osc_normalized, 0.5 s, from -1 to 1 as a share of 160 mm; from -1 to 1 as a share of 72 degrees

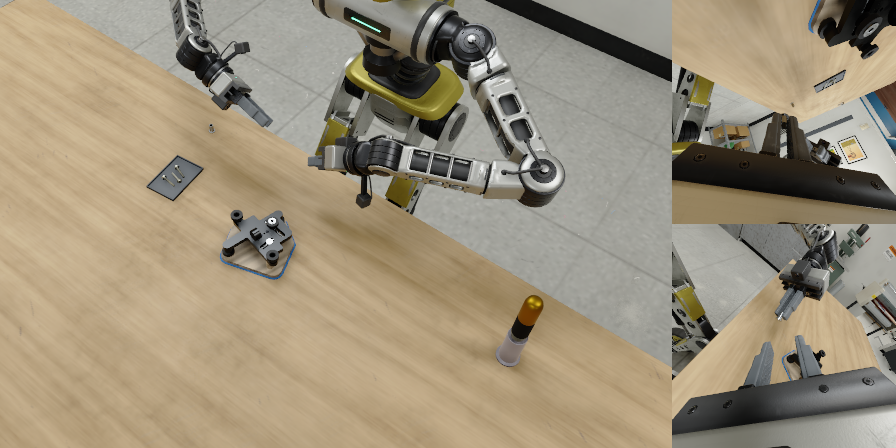R 346 -91 179, 0 92 -40, 64 31 71, 31. L 336 43 130, 0 -79 -61, 76 -39 51, 9. Base. Camera 1108 647 1228, -49 -34 -80, -60 80 2

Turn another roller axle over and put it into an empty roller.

[-0.007, 0.213, 0.031, 0.279, 0.001, -0.004, 0.43, 0.044, -0.160, 0.258, -0.388, 0.003, -0.002, 0.99, 0.000, 0.000, 0.000]
